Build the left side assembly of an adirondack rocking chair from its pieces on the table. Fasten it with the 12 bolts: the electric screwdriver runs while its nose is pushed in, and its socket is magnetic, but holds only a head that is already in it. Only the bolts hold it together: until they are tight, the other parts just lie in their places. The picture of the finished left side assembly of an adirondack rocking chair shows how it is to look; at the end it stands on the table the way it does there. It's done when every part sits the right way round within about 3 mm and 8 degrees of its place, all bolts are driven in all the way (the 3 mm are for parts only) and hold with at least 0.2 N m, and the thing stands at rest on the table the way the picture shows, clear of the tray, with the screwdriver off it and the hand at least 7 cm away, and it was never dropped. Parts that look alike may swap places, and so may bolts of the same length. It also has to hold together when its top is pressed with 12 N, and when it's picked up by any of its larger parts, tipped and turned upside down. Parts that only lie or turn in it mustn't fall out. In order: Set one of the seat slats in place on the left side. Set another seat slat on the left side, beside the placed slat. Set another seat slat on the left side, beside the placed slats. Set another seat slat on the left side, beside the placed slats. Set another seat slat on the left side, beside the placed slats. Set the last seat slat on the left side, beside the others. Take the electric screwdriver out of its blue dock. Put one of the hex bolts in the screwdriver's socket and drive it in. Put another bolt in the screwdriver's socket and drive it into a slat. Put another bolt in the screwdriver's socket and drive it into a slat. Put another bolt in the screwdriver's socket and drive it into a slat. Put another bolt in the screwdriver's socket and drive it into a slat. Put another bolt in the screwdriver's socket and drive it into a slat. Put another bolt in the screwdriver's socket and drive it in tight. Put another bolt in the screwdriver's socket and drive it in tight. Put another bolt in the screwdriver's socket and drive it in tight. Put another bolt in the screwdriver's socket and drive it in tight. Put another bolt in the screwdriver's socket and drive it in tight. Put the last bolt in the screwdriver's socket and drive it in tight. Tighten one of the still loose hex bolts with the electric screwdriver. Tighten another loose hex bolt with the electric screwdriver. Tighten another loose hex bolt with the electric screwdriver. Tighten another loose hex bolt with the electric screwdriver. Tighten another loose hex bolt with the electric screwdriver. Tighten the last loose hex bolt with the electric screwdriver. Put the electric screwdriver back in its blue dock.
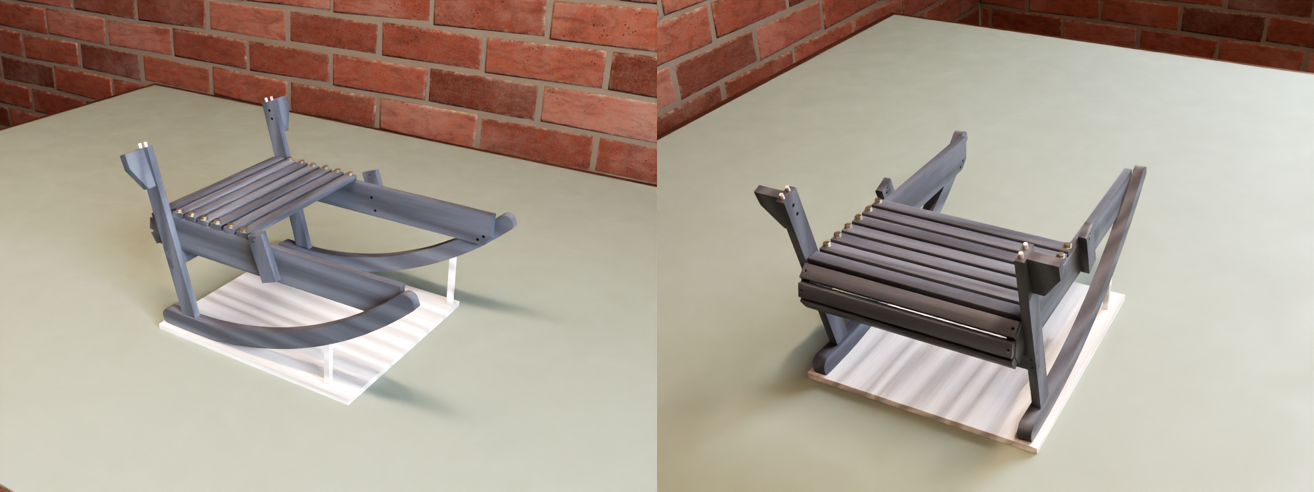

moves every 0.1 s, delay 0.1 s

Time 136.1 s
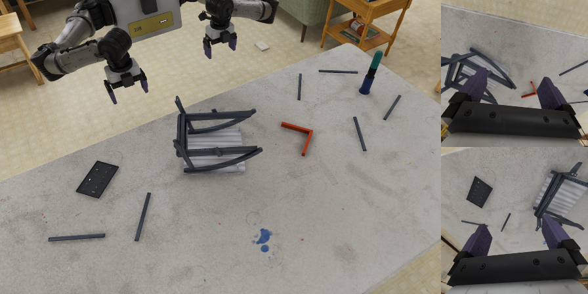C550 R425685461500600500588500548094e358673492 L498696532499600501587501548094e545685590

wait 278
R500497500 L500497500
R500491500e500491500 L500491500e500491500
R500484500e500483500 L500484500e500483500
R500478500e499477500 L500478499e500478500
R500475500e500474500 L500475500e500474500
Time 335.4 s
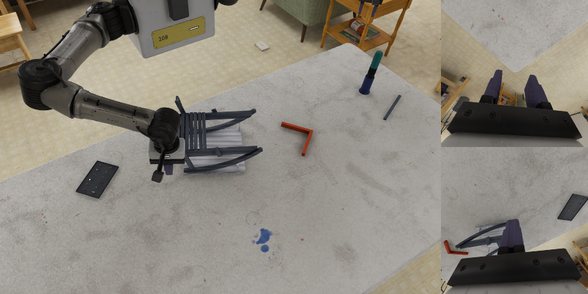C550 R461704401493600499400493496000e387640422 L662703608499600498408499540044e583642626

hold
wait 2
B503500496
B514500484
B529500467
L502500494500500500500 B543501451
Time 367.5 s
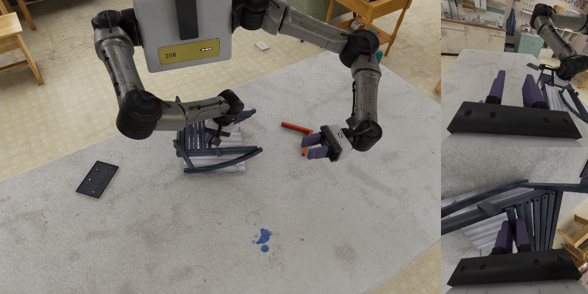C550 R488734454461592498408461496011e446657410 L558688405403498477477500597034e613670495

R500501500
R500501500500500500515
R500501500500500500509
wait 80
R500499500
R501498500
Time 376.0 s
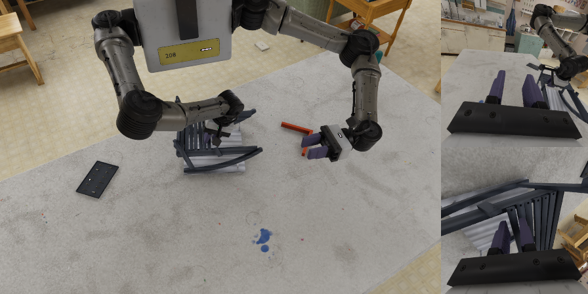C550 R488734454461592498408461496020e446657410 L558688405403498477477500597034e613670495

R502495500
R503491500
R504486500
R505480499
R502476494
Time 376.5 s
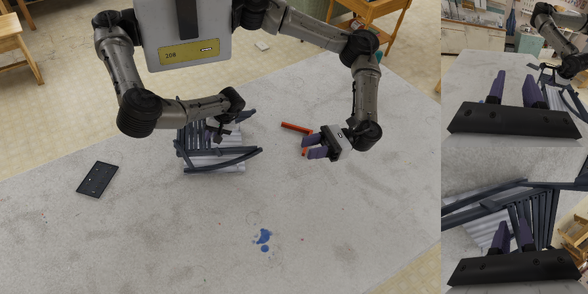C550 R489729454461592498408461496020e446653410 L558688405403498477477500597034e613670495

R497474487501500499500
R489477481501500498500
R481483475501500497500
R474488470502500497500e457485491
R468492464502501497500 Le501499500
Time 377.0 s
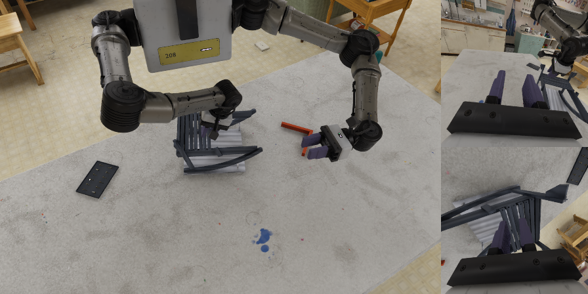C550 R484718445464593499407464496020e431644406 L558688405403498477476500597034e614670495

R466493461501501497500
R467494462501500497500
R468495464501500497500
R467495463500500497500
R466495461500500497500
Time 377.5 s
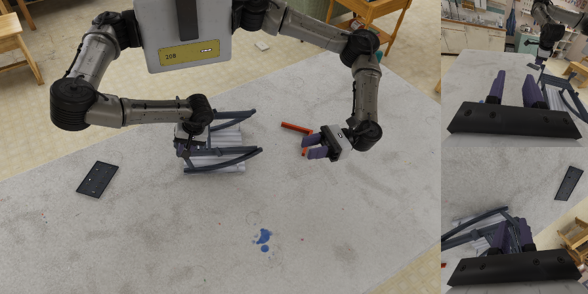C550 R466714424470595502405470496020e402641405 L558688405403498476476501597034e614670495

R467494461500500497500e457493508
R468494462499500497500
R467494460499500498500
R465495461499500498500
R465493463499500498500
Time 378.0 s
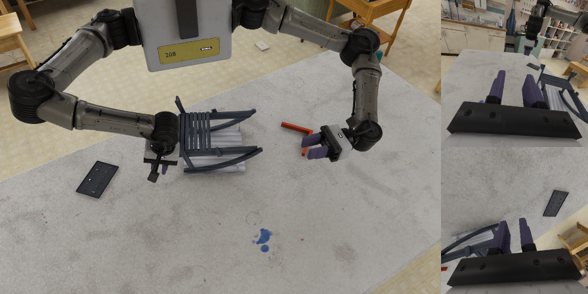C550 R447711402475597501403475496020e379639411 L558688405403498477477500597034e613669495

R466493463499500498500
R466493462499500498500
R466493462498500498500e480497511
R467494464
R470495468
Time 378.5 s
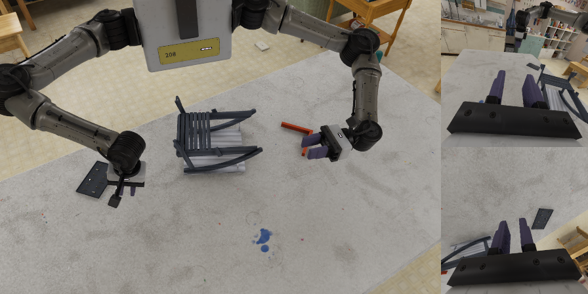C550 R430707383478598499402478496020e368638416 L558688405403498477476501597034e613669495

R475496473499500499500
R482497480
R488497488
R494498494
R498499497499500500500
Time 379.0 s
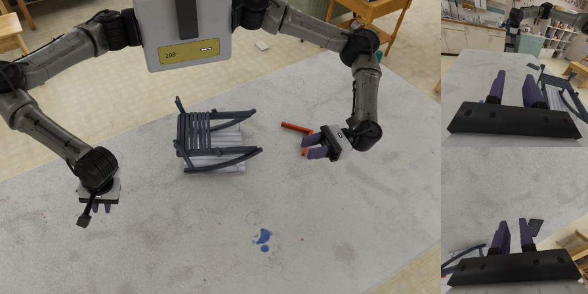C550 R417705370479598499402479496020e363639419 L558688405403498477477501597034e613669495

hold
hold
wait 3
B499500501
B497499508
B492497520
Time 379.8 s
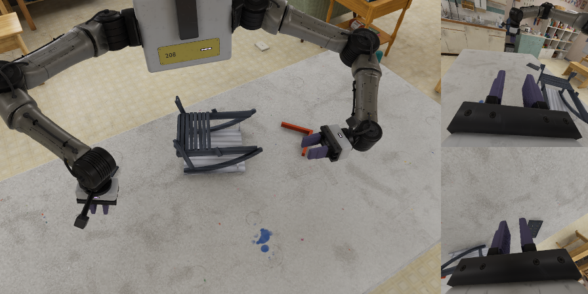C550 R417705370479598498402479496020e363639419 L558688405403498476476501597034e613669495

B485496535
B479495548
B474494559
B471495566
B469496571
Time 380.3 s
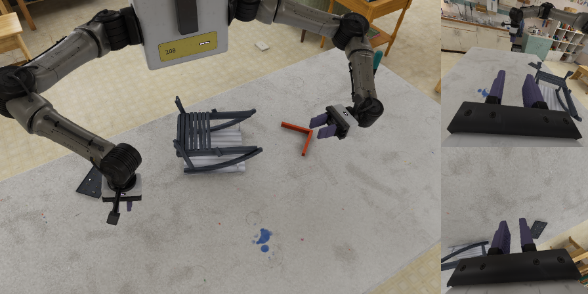C550 R438705373480598494404479480020e379639412 L571688432408498460460501592034e610669535

B468498572
B469500571
B471501566
B475502558
B480503546
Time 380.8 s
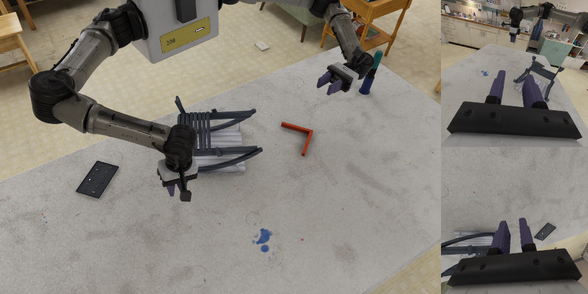C550 R472705387482598489413479455020e405639409 L585688479422498437437500578034e596669587

B486503533
B492502520
hold
hold
hold
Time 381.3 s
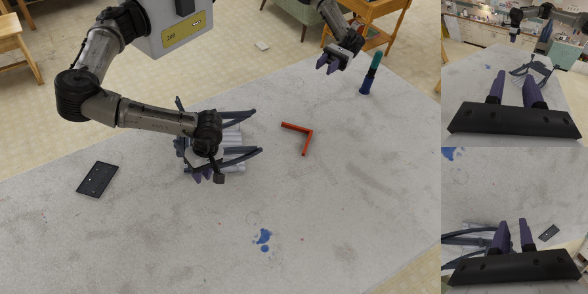C550 R483705394483598488417479448020e413639410 L588688495428498431431500572034e591669601

hold
hold
hold
hold
hold
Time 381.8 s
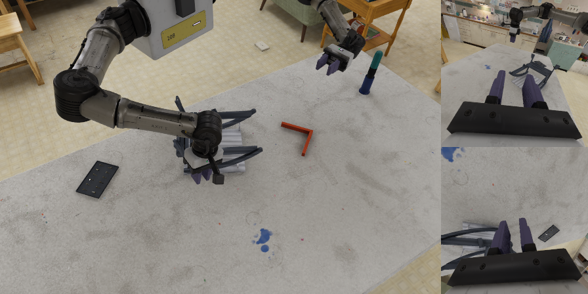C550 R483705393483598488417479448020e412639410 L588688495428498431431500572034e591669600

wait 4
L500500500500500500524
L503501503501500498500
L507501506502500496500
L515503512504500493500
L522505517507500490500
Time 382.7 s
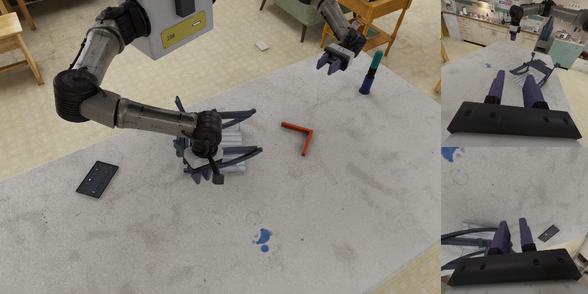C550 R483705393483598488417479448020e412639410 L590689497428503431431502572045e591667602

L530506523510500487500
L536507527512500484500
L539508529513500482500
L541507530514499482500e501481505
L542507530516498483500
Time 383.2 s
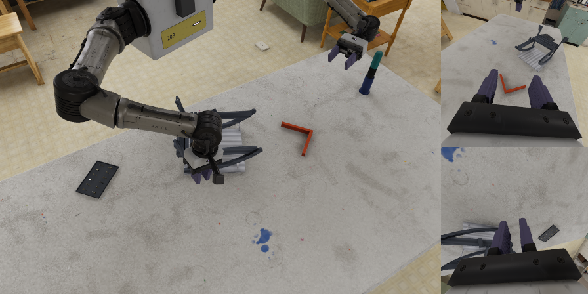C550 R483705393483598488417479448020e412639410 L609692510433536435432506573058e591659606

L542507530516498483500
L540508529516497484500
L538508529517496485500
L539507530518496485500
L542507530518496485500e502487492
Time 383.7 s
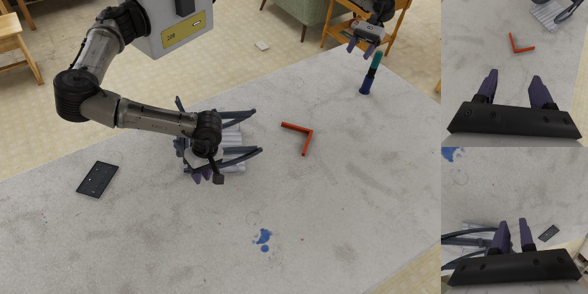C550 R483705393483598488417479448020e412639410 L631697527453572449430505571058e592652605

L542507531519494486500
L541507531519493486500
L539510531519493487500
L536512528517493488500
L529513521513494490500
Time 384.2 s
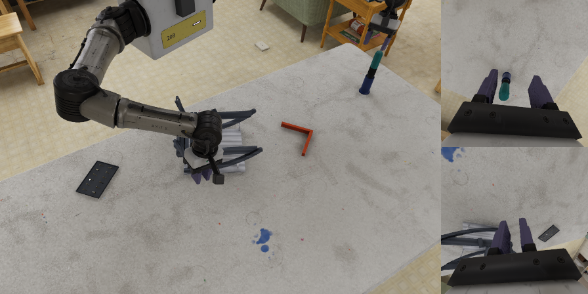C550 R483705394483598488417479448020e412639410 L653701544479594474422500563058e593648599

L521514515510496493500
L512513509507498496500
L505511503503499498500
L502507500
hold
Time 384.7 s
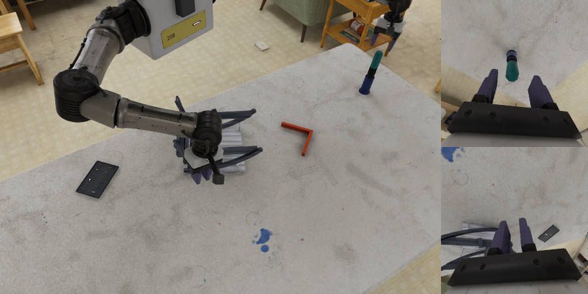C550 R483705393483598488417479448020e412639410 L661707550489598486419499558058e594650594

hold
hold
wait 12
L500503500
L500507500500500500488
L500512499
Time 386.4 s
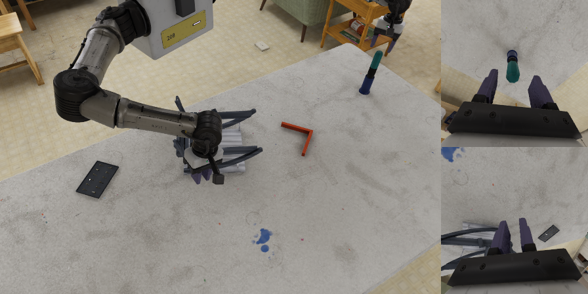C550 R483705393483598488417479448020e412639410 L662709550489598486418499558058e594651594

L500517498
L500521498
L500523499
L500522500501499499500
L499521500
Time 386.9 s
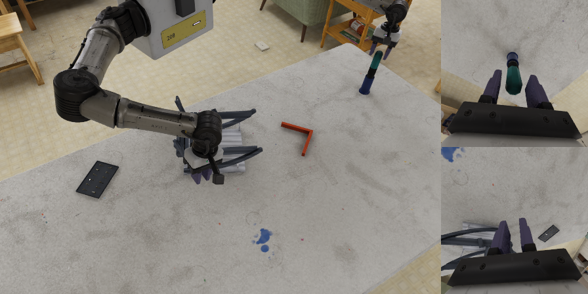C550 R483705393483598488417479448020e412639410 L662719549489598486418499558046e594657591

L500516500500500500500
L501511500
L500506499
L500504500
hold
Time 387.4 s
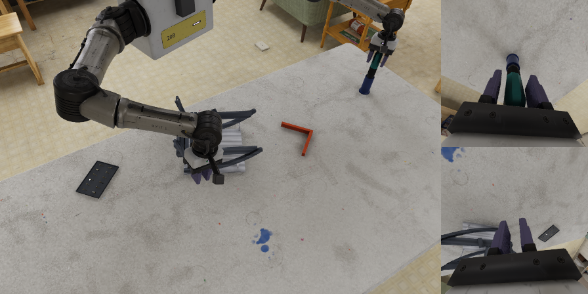C550 R483705393483598488417479448020e412639410 L661726549489598486418499557046e594660589

hold
L500500500500500500460
L500500500500500500460
L500500500500500500460
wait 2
L500500500500500500460
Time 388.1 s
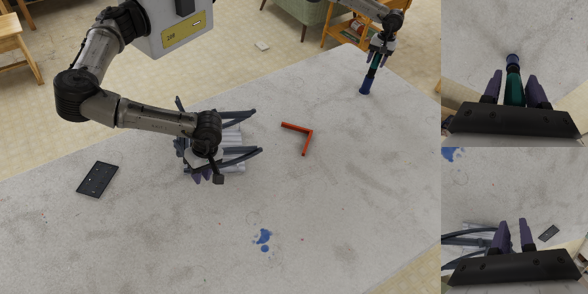C550 R483705393483598488417479448020e412639410 L661726549489598486418499557040e594660589

hold
hold
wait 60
L500498500
L500495500
L500488500
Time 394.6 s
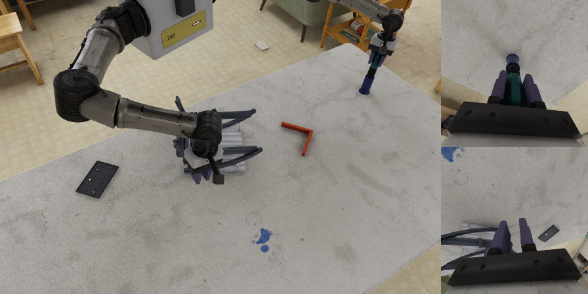C550 R483705393483598488417479448020e412639410 L661726549489598486418499557030e594659589

L501480500
L501473501
L501468501e501481508
L500464501
L499462501
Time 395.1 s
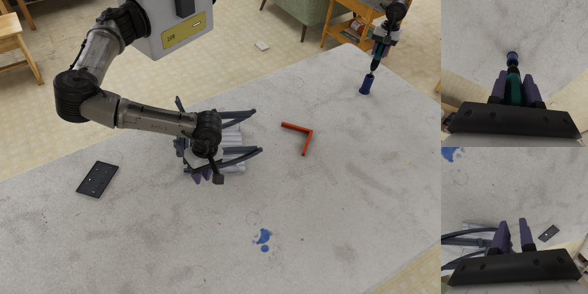C550 R483705393483598488417479448020e412640410 L661711550489598486418499557030e594651593

L496462499500501500500
L491467495500503500500
L484473490500505499500
L475480484500506499500
L467486480500508499500
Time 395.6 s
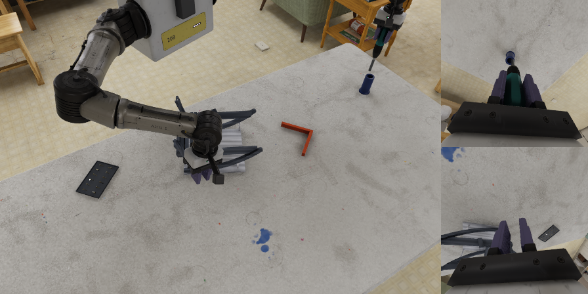C550 R483705393483598488417479448020e412640410 L654695546490599487422500563030e593643601

L461491476500510499500
L458494474500511498500
L457495473500511498500e498493508
L456494473499512498500
L456494474499512498500
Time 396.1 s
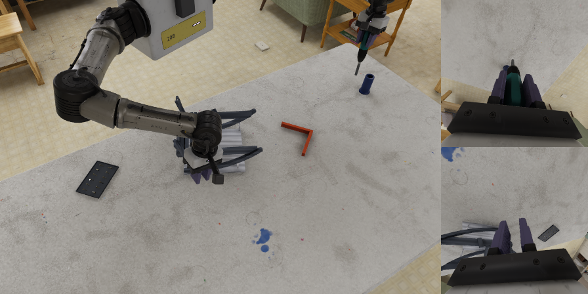C550 R483704393483598488417479448020e412639410 L631691532492599489437503577030e591640607

L455496476500512499500
L454494475499512498500
L454493475499511498500e501493493
L454493475499511498500
L456494476498512498500
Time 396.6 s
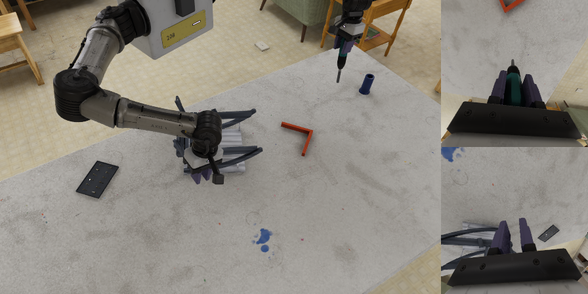C550 R483705393483598488417479448020e413639410 L606688519494599490455506589030e592638604

L457495477498512498500
L455495477498512498500e502492482
L454495477498512498500
L453494478498512498500
L453494478497512498500
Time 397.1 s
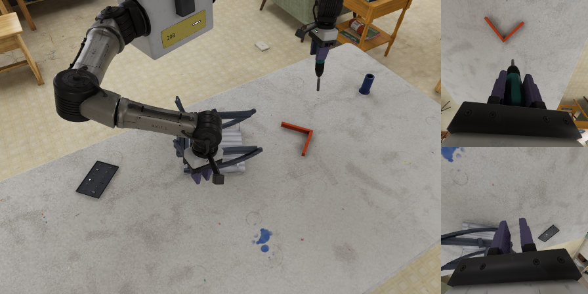C550 R483705393483598488417479448020e413639410 L581686507496599487477511597030e593635594

L454494478497512498500e500490472
L456494477497512498500
L457494477497512498500
L458495477496513498500
L458495478496513498500e495491466
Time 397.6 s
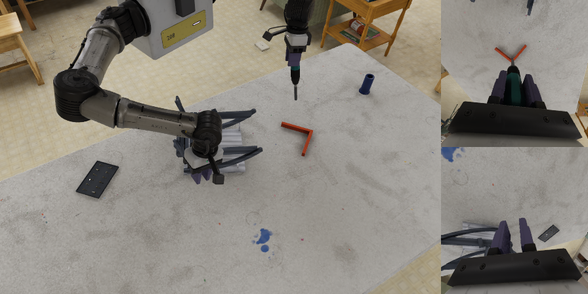C550 R483705393483598488417479448020e413639410 L556683494496598482500518598030e592631577

L457495480496512498500
L458494480496512498500
L459495480496513499500
L460495479495512500500e489493466
L461494479495512500500
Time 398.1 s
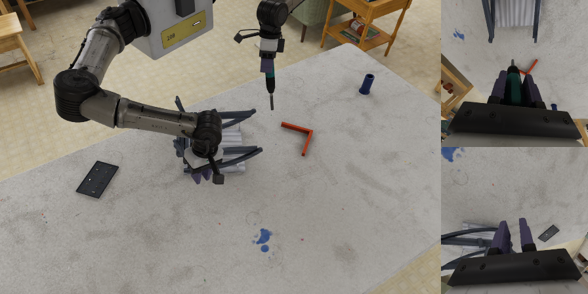C550 R483705393483598488417479448020e412639410 L533681483494597476524525594030e588627557

L462494479495513499500
L461495478495513499500
L462496479495512500500
L465496481495511500500e484498471
L472496483496510500500
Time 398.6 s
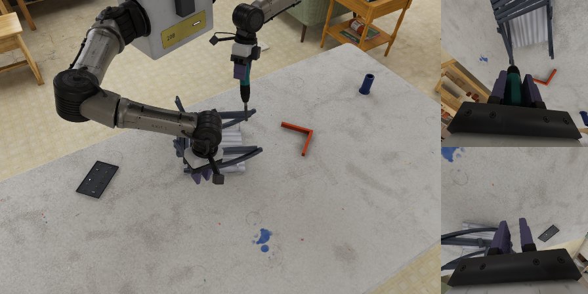C550 R483705393483598488417479448020e412639410 L512679472488594469545533583030e579626539

L479496486497508500500
L485498490497505501500
L491499494498503500500
hold
hold
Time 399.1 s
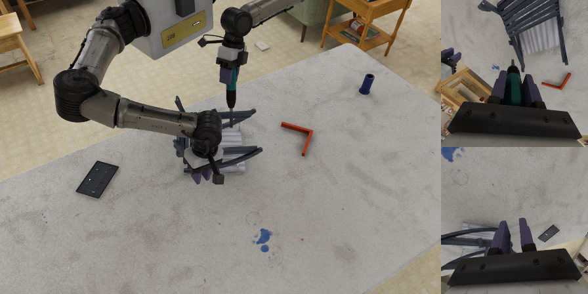C550 R483705394483598488417479448020e412639410 L504679467485593467552535578030e576626533

hold
L500499500
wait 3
B496501495
B487504484
L499499501 B475507470
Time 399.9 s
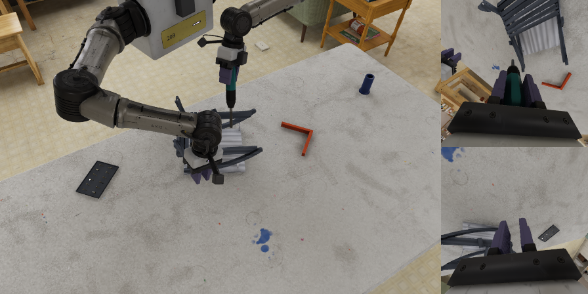C550 R483705394483598488417479448020e411639410 L504678467485593467552535577030e575626532

B463508457
B453509446
B445510437
B440508432
B437505429
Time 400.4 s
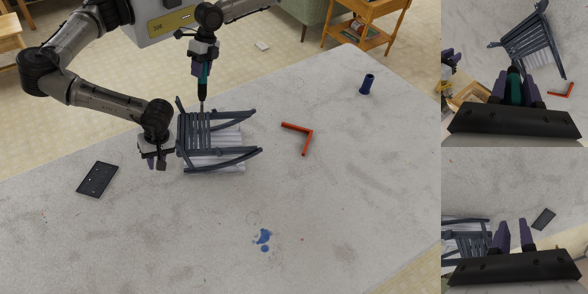C550 R438705412481598491408479466020e367639448 L474678480479593471567535566030e554626530

B438502430
B442498433
B448495440
B456494449
B467494461
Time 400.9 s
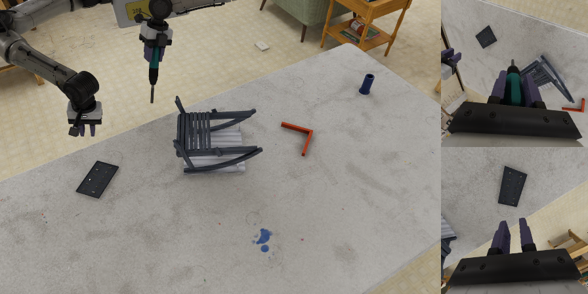C550 R382705446480598496403479490020e323639495 L434678503472593477581535547030e524626530

B479495474
B491498488
hold
hold
hold
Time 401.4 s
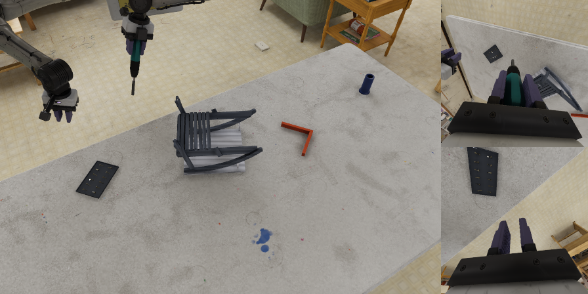C550 R369705456480598498402480496020e315639505 L424678509471593479584535542030e518626530

hold
hold
hold
hold
hold
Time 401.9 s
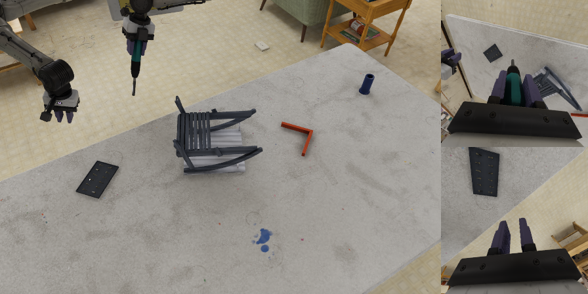C550 R369705456479598498402479496020e315639505 L424678509471593479584535542030e518626530

hold
hold
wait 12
R502501500500502500496
R506503501501504499500
R512507502502509498500 L501499499
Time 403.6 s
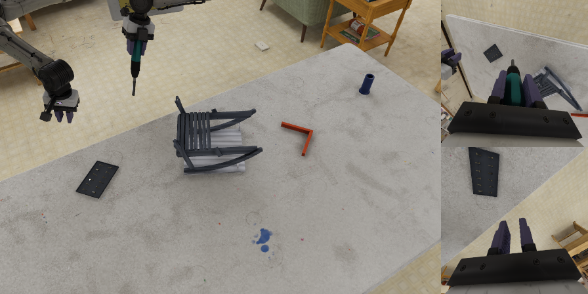C550 R369705456479598498402479497020e316639505 L424678509471593479584535542030e518626530

R519511503504514498506 L502500499
R527516504505520497500 L502500498
R534519505507525496500
R538521506508529496500e528514486 L501499499
R541522507509530497500 L501500499
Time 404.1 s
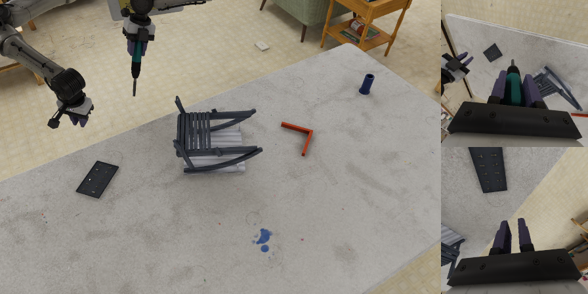C550 R383713458488598514406484531016e328645498 L424679508471593479584535542030e518627531

R543522507511530498500 L501499499
R543522506512531499500
R542521506512530500500e532520491
R541520507513529500500
R538518506513527500500
